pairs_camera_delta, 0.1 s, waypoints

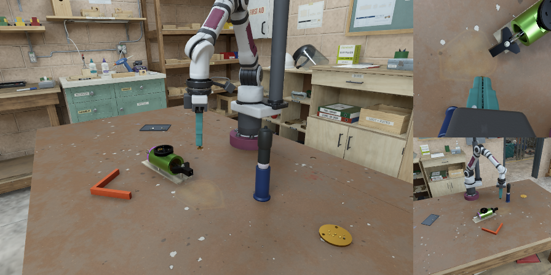R -22 10 705, -2 92 39, -5 -39 92, 0. Camera 408, -3 -94 -35

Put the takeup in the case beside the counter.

position x=-35 y=-4 z=+38 rotation rx=+0.3 ry=+4.6 rz=+4.2 grip=+2
